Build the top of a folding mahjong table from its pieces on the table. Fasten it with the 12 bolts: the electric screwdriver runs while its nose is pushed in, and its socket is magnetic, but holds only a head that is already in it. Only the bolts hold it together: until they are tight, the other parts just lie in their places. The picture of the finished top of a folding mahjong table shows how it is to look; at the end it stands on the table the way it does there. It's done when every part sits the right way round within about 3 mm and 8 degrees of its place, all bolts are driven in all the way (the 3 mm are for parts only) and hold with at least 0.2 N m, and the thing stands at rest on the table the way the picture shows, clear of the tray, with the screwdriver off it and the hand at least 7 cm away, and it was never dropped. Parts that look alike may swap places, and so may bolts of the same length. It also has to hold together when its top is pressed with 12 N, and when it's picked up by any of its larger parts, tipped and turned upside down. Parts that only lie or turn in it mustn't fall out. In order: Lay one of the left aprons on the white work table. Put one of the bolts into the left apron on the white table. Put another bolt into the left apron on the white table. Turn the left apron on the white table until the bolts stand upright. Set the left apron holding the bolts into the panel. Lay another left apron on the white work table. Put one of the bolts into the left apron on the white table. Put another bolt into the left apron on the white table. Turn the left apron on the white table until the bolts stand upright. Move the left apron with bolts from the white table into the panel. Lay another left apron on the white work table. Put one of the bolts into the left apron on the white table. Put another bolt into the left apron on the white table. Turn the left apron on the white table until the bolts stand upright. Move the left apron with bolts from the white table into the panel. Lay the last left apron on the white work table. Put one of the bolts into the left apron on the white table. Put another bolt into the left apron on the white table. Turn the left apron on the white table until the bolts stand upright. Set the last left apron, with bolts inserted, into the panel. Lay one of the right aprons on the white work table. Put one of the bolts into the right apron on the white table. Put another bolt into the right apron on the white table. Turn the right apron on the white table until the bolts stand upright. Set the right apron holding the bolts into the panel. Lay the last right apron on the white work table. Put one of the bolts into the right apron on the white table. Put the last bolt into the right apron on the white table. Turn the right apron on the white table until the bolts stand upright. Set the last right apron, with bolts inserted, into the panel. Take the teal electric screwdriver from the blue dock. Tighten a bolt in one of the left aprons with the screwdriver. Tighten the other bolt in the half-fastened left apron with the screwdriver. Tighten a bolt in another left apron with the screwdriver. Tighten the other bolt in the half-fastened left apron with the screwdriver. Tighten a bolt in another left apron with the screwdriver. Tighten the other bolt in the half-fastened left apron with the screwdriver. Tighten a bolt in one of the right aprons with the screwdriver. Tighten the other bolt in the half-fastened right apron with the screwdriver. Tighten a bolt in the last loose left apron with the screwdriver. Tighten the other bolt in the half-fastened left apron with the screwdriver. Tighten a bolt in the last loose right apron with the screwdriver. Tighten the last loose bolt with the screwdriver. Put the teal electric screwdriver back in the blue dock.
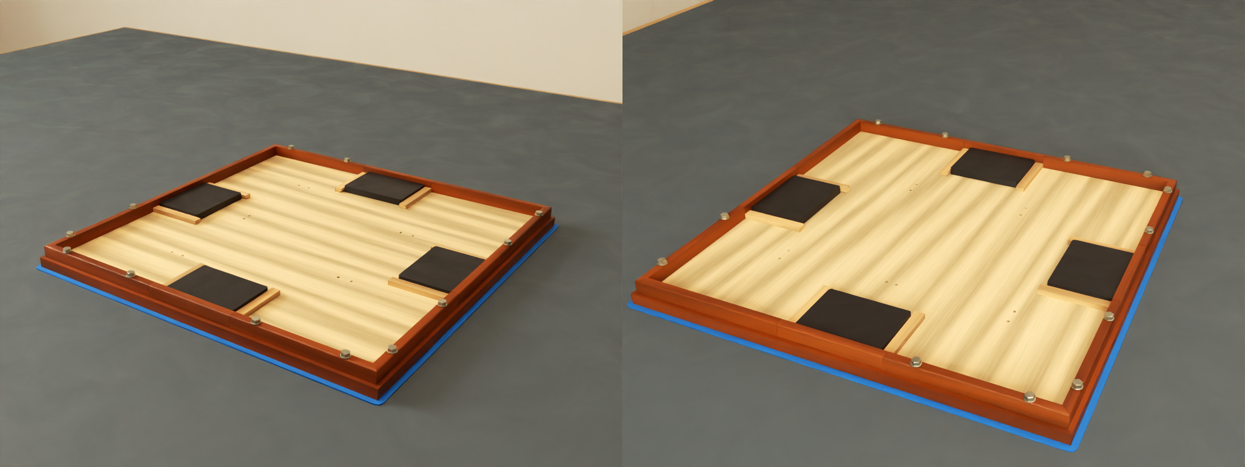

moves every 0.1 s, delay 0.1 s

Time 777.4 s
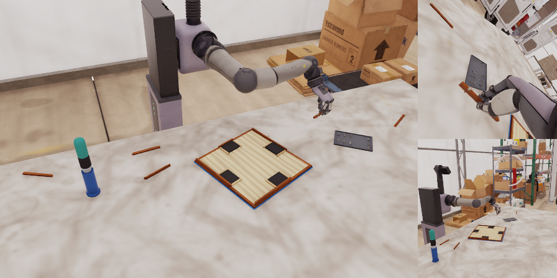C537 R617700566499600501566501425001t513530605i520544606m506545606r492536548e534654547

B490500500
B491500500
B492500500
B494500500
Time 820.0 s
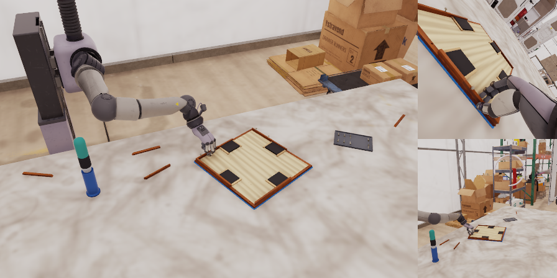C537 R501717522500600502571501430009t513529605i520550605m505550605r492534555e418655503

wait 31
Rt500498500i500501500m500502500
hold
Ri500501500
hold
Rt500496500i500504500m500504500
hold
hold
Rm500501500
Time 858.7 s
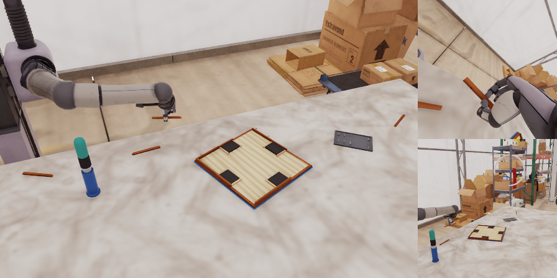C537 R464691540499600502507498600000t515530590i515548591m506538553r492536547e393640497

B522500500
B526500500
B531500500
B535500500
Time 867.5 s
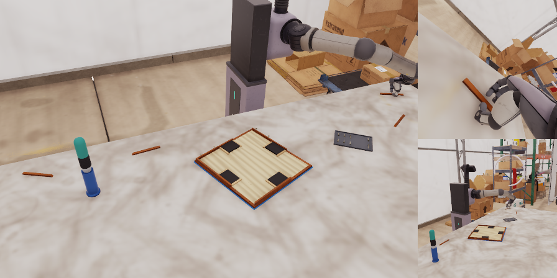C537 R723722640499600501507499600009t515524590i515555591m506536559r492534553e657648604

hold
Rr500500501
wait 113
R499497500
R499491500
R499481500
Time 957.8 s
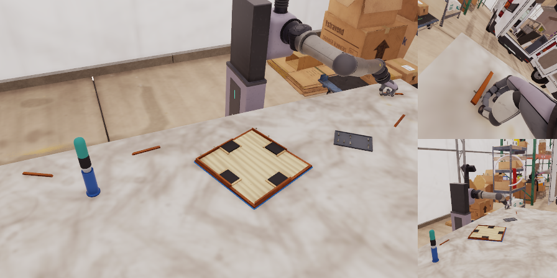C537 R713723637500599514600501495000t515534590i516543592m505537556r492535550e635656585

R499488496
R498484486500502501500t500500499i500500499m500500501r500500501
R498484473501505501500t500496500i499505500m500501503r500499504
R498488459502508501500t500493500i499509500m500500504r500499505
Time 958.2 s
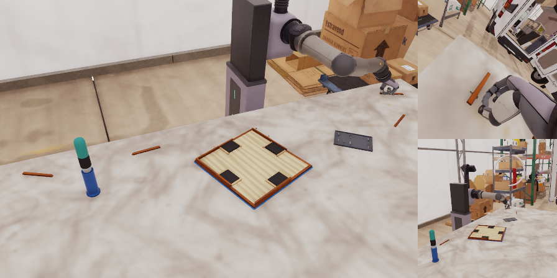C537 R713719634500599514600501494000t515533590i516543591m505537557r492535550e631657583

R497494449502509502500m500501503
R496498443503510502500m500500502r500500502
R496498441503510502500m500500502
R496498441503510501500
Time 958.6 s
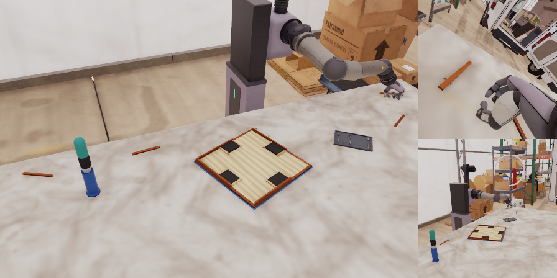C537 R713717617500599517599503484005t515527590i515551592m505537560r492534555e621660580

R496498441502510501500
R496498441502510501500m500500501
R496499441503510501500
R496499442503510501500
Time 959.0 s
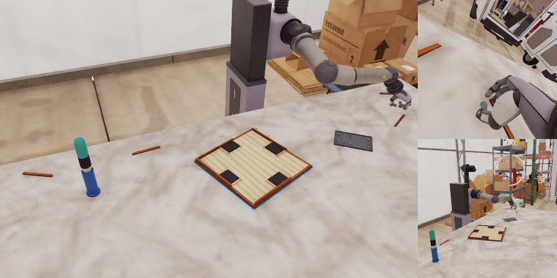C537 R712717598500598520596505474005t514527590i515552592m505537562r492534555e616662579

R496499442503510501500
R496499443503510501500
R496499445503510501500
R497498452502509500500
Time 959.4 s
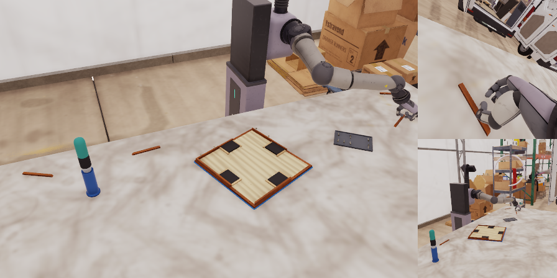C537 R711717576502597525592508461005t514527590i515552592m506537562r492534555e614663579

R498498461501507500500
R499498472501505500500
R499499482
R500499492500502500500
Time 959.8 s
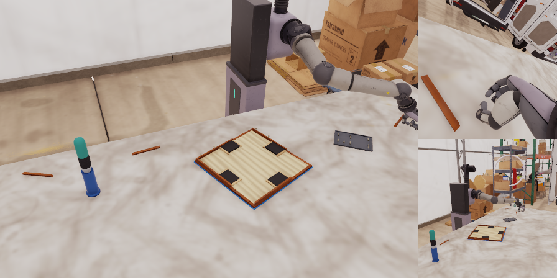C537 R711716563504596527589509455005t514527590i515552592m506537562r492534555e615663579

hold
R500499500
hold
hold
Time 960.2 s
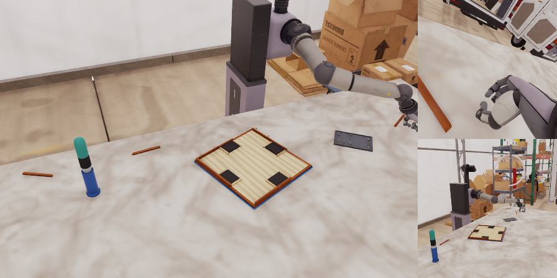C537 R711716561504596527588509453005t514527590i515552592m506537562r492534555e616663579

hold
B496500500
B487500500
B475501500
B463502500
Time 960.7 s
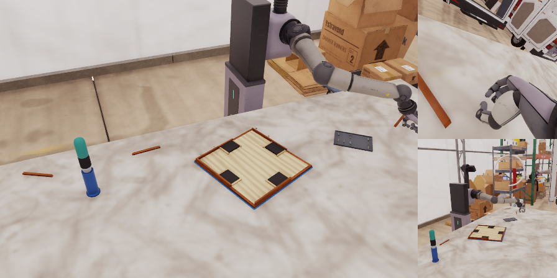C537 R708716560504596527588509453005t514527590i515552592m506537562r492534555e614663578

B453502499
B444502499
B438502499
B434502499
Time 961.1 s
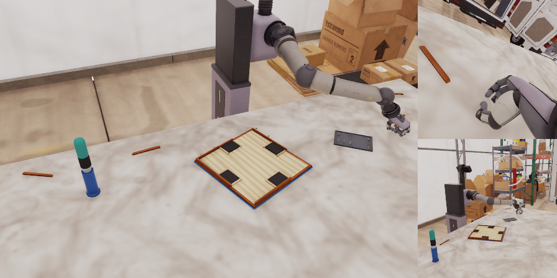C537 R685716551504596527588509453005t514527590i515552592m506537562r492534555e590663570

B433502499
B434503500
B437503500
B442502499
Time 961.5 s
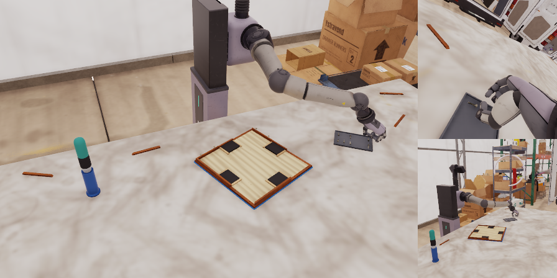C537 R661716543504596527588509453005t514527590i515552592m506537562r492534555e570663563

B450501499
B459501499
B470501500
B482501500
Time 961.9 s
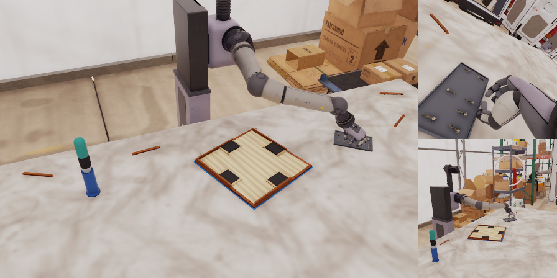C537 R642716536505596527588509453005t514527590i515552592m506537562r492534555e549663556

hold
hold
hold
hold
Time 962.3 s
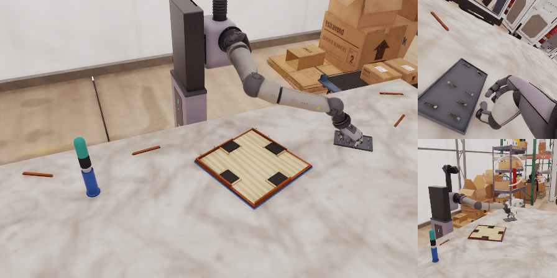C537 R640716535504596527588509453005t514527590i515552592m506537562r492534555e545663554

hold
hold
hold
hold
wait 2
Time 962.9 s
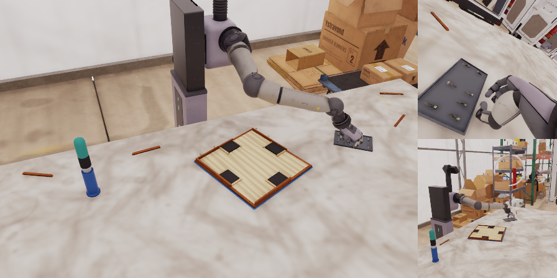C537 R639716535504596527588509453005t514527590i515552592m506537562r492534555e545663554

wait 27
R501500503
R504503507
R508507512500499500500
R513511518500498500500
R513513517
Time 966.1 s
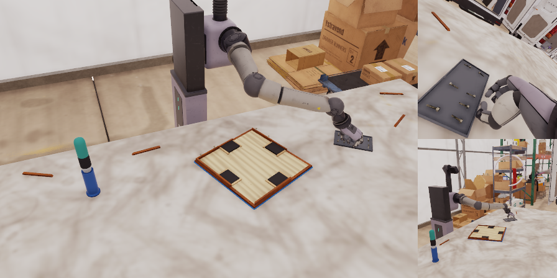C537 R641718538504596527588509453005t514527590i515552592m506537562r492534555e547662555

R508513512
R503510506
R500506502
R500503501
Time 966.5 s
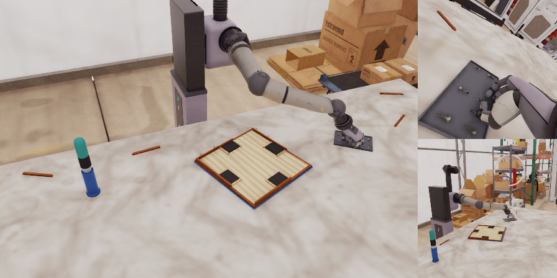C537 R644722541504596527588509454005t514527590i515552592m506537562r492534555e549661555

hold
hold
R499501501
hold
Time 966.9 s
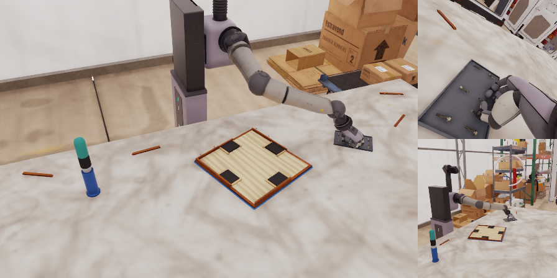C537 R644723541504596527588509454005t514527590i515551591m506537562r492534555e549661555

Ri499501501
hold
hold
hold
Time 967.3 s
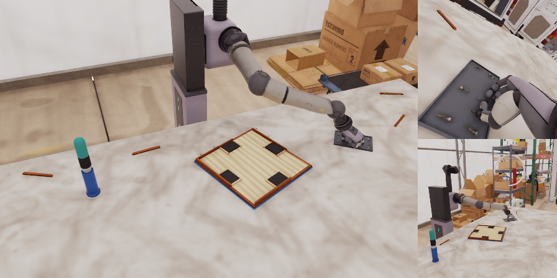C537 R644723541504596527588509454005t515527590i515551591m506537562r492534555e549661555

hold
Ri500500501
Rt500503499i500498499m500500499r500500499
Rt501506498i501495498m500500497r500500498
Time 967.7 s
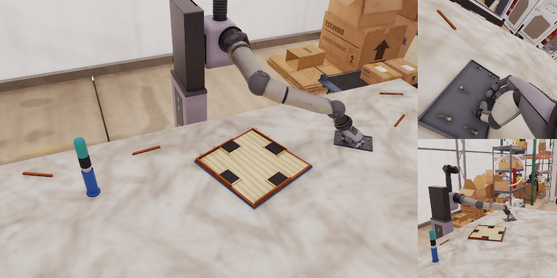C537 R644723541504596527588509454005t515527590i515551591m506537562r492534555e549661555

Rt501506498i501494498r500500497
Rt501505498m500500497
R500499501t499498502i499503502m500499500r500500499
R500499501t499496502i499502502m500500503r500500503
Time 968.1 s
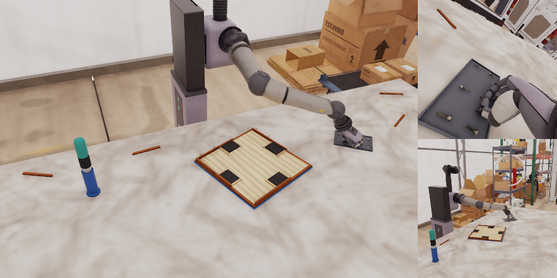C537 R644723541504596527588509454000t515533588i516546589m506537559r492534552e549661555

R500500501t499497502i499503502m500499503
Ri500502502m500500502
Ri499503502
hold
Ri499503503
Rt500501500i500501501
Rt500504499i500498500r500500499
R500501501t501506497i501496498m500500497r500500497
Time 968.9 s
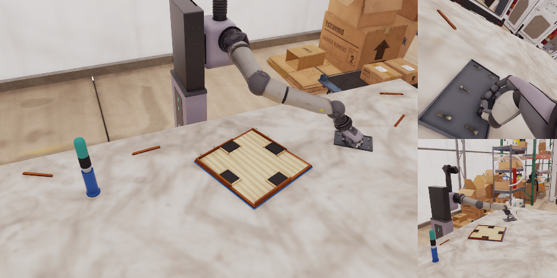C537 R644723541504596527588509454000t515530590i516547591m506536562r492534555e549661555

Rt501506497i501495498
R500499501r500500498
Rm500500497r500500498
Rt500504499r500500498
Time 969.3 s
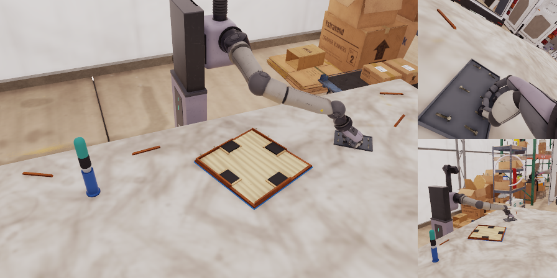C537 R644723541504596527588509454000t515534589i516545590m506536559r492534552e549661555

Ri500496499m500500497r500500498
Rt500505498m500500497r500500498
Rt500501500i500499500r500500498
Rt500498501i500502501m500501499r500501499
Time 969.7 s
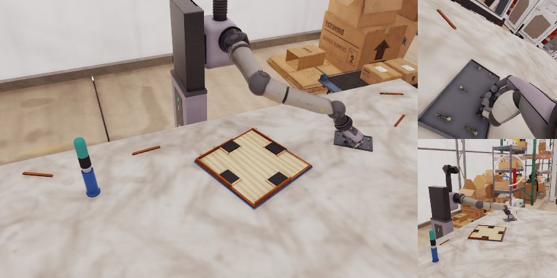C537 R644723541504596527588509454000t515534589i516545591m506536555r492534550e550661555

R500500501t500500501i500501500m500500503r500501502
R500501501t500502499i500498499
Rm500500502r500500501
Rt500503498
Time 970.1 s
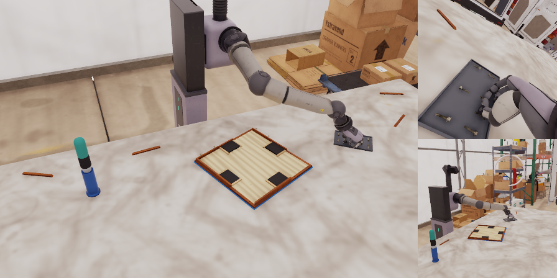C537 R644723541504596527588509454000t515534590i516545590m506536557r492535551e550661555

Rt500503499
Rm500500499
Ri500497499r500501499
Rt501504498i501496498m500501498r500501498
Rt501505498
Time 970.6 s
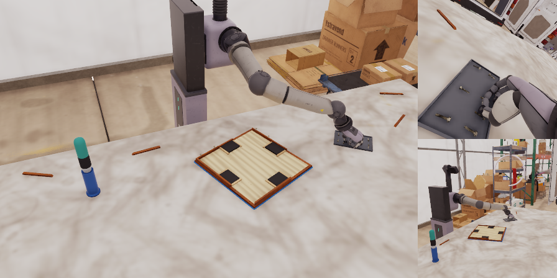C537 R644723541504596527588509454000t515534590i516545591m506537556r492535550e550661555

Ri501495498m500500498r500501498
Rm500500498
hold
Rr499500499
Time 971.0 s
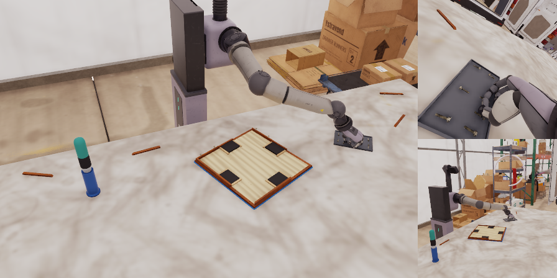C537 R644723541504596527588509454000t515534590i516545591m506537553r491536547e550661555

hold
Rm500500499
R499499501
R499497501
R499495501
R500492501t501506497i501495497
R500492501t500506497
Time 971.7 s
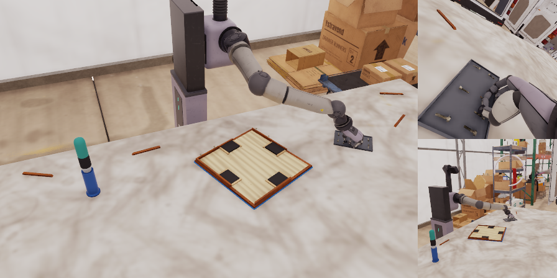C537 R644722541504596527588509454000t515534590i516545591m506537553r491536547e549661555

R500493501
hold
Ri501494497
hold
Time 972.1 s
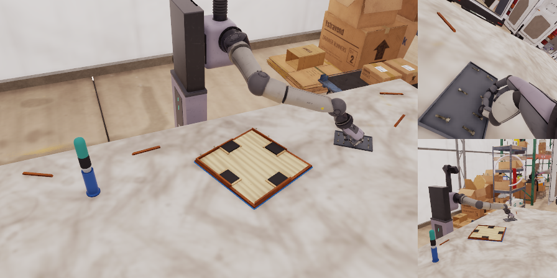C537 R644720541504596527588509454000t515534590i516545591m506537553r491536547e549661555

hold
Ri500494496
Rt501505497
hold
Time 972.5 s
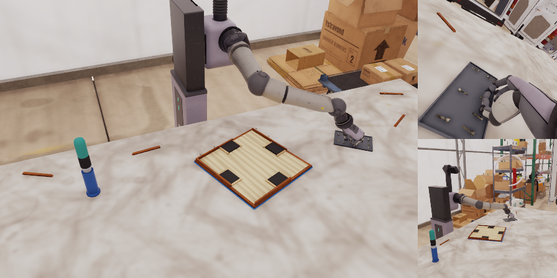C537 R644720541504596527588509454000t514534590i517544592m506537553r491536547e549661555

hold
hold
hold
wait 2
Rt502505498
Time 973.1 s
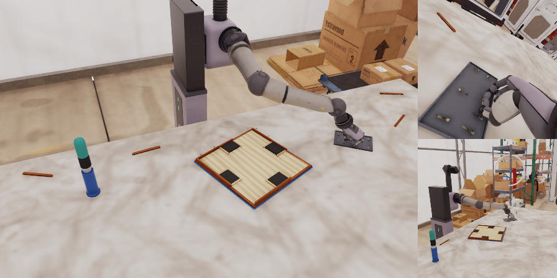C537 R644720541504596527588509454000t514534590i516544592m506537553r491536547e549661555

R500497504500499499500t502504499i500496497
R501494507t501503499
R505491518499497499500m500500501
R509491531498494500500t501502499i501497498r501500501
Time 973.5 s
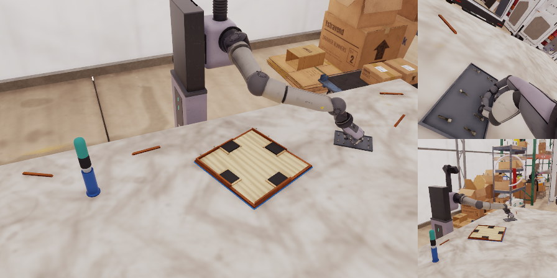C537 R644719542505596527589509455000t515534590i516545592m506537553r491536547e548661555

R512493545497491500500m500500502r501499501
R514496553496490500500t500502499r500499502
R515497557496489499500i500498498m500500502
R516497558497488499500
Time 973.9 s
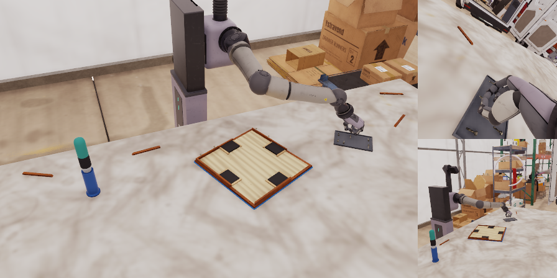C537 R649717560502597523594506465000t516534591i516544591m506537555r491535549e551660556

R516498558497488499500m500500502r500500501
R516498558497489499500
R516498559497489499500
R516498559497489498500r500500501
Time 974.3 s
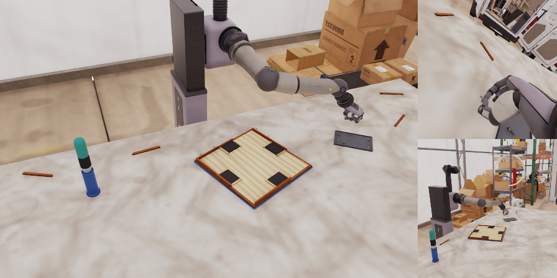C537 R654717579500598519597504478000t515534591i516545591m506537556r491535550e559657558

R516498558497489498500
R515498556497489498500
R513498551497490498500
R511498544498491499500
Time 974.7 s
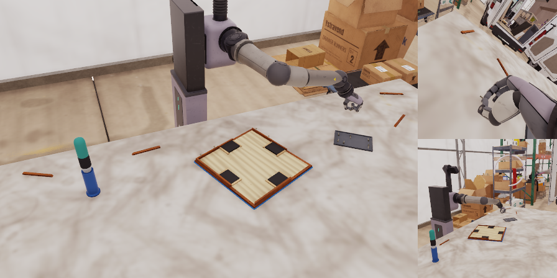C537 R659716597500599516599502489000t515534591i516545591m506537557r491535550e567654562

R508499533498494499500i500498499
R505498523499496499500
R502499513
hold
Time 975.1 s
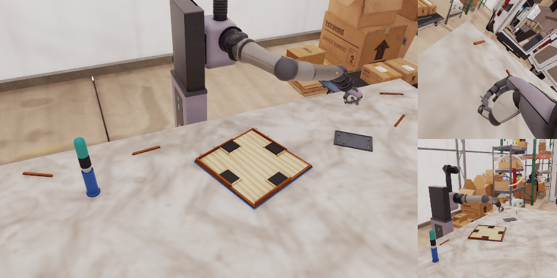C537 R661716608500599514600500497000t515534591i516545591m506537557r491535550e574652567

R500499502500499500500
hold
hold
hold
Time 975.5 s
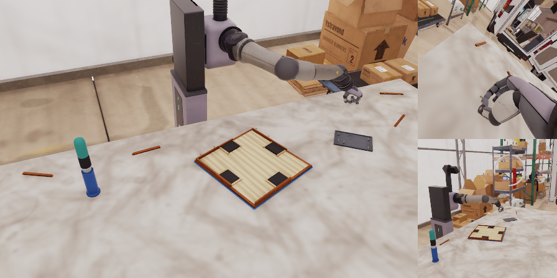C537 R661716608500599514600501498000t515534591i516545591m506537557r491535550e574652567

B502500500
B510500500
B522499500
B534499500
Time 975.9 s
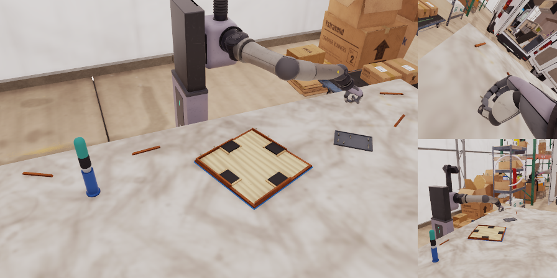C537 R663715609500599514600500498000t515534591i516545591m506537557r491535550e576652568

B544499501
B553499501
B560499501
B565498501
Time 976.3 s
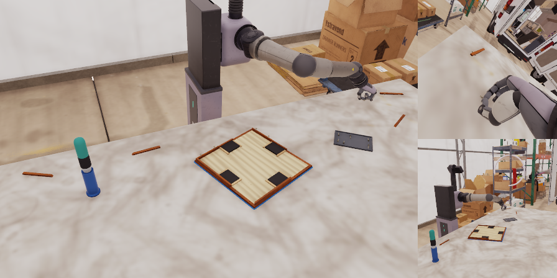C537 R682716616500599514600500498000t515534591i516545591m506537557r491535550e592652574

B567498501
B567498501
B565499500
B560499500
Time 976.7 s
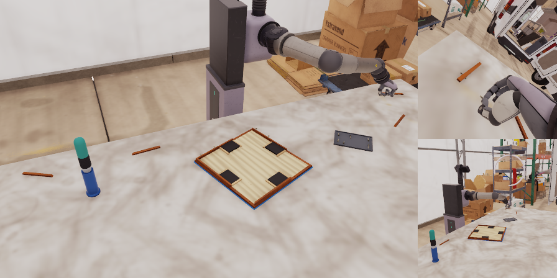C537 R712716627500599514600501498000t515534591i516545591m506537557r491535550e625652586

B552499501
B543499501
B532499500
B520499500
